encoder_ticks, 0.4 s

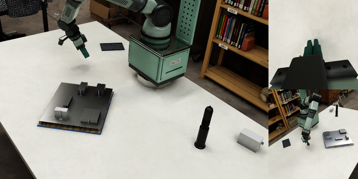R joints 17 61 -36 105 29 50 133, 246 -317 836, -41 17 -90, 36 93 1, 6. Camera 1040 1032 1687, -54 -62 -57, -78 62 7
2246,2744,1644,3246,2377,2614,3558,6

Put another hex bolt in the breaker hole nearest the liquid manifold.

2140,2659,1715,3330,2377,2468,3504,4
